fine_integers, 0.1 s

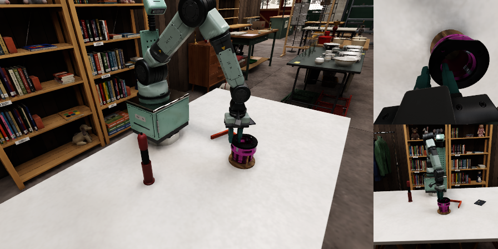R 412 44 122, -1 2 -100, 78 62 0, 26. Camera 724 -660 628, -55 67 -50, 78 63 -3
41186,4433,12183,-13581,-28162,-177,2626

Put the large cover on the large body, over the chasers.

41183,4432,11984,-13583,-28172,-213,43
